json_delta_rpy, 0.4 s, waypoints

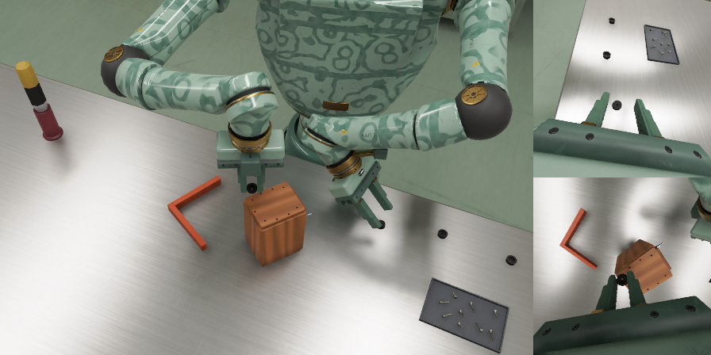R 483 -141 181, 0 0 -100, -17 99 0, 19. L 413 112 44, 31 64 -70, 91 -42 1, 44. Base. Camera 1066 -32 933, -62 -9 -78, -14 99 0

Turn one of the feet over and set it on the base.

{"right": {"position": {"x": 5.9, "y": 0.9, "z": -10.0}, "grip": 0.00}, "left": {"rotation": {"roll": -0.2, "pitch": 0.0, "yaw": 0.1}}, "base": {"forward": 0.0, "left": -0.3, "turn_left": 0.0}}
